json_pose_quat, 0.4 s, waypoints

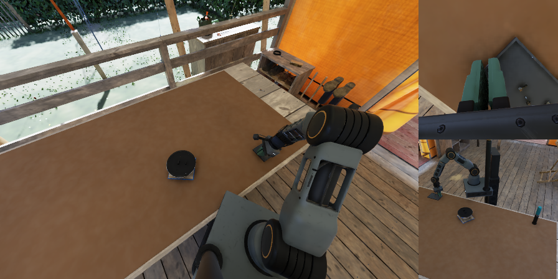R 473 93 39, -13 32 -94, 93 36 -1, 6. Base. Head 25 56. Camera 4 196 736, 51 24 -83, 42 -91 0
{"arm": {"position": [0.473, 0.093, 0.039], "rotation": [0.147, -0.557, -0.812, -0.096], "gripper": 0.006}, "base": [0.000, 0.000, 0.000], "head": [0.437, 0.977]}

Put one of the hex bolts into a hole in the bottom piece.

{"arm": {"position": [0.382, 0.188, 0.070], "rotation": [0.355, -0.470, -0.797, -0.136], "gripper": 0.000}, "base": [0.000, 0.000, 0.001]}
